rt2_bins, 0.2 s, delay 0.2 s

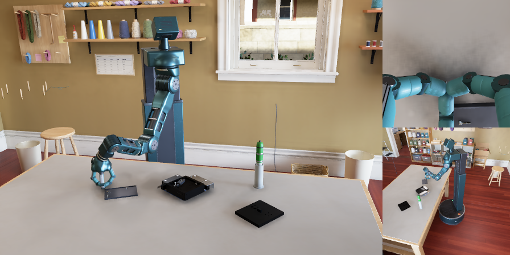R 346 -386 761, 0 0 -100, 58 81 0, 1, tips 0 -9 136, 8 5 135, -8 4 135. Base. Camera 1959 -369 1548, -92 24 -30, 26 96 -3

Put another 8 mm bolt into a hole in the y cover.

0 123 128 128 128 128 128 254 128 128 128 127 128 128 128 128 128 128 128 128
